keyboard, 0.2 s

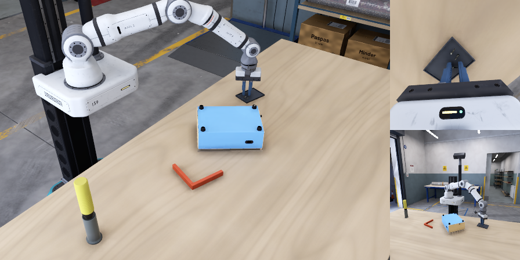R 236 959 1565, 0 100 0, -100 0 8, 15. Base. Camera 978, 0 60 80, 100 0 0

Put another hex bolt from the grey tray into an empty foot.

> f3 x7
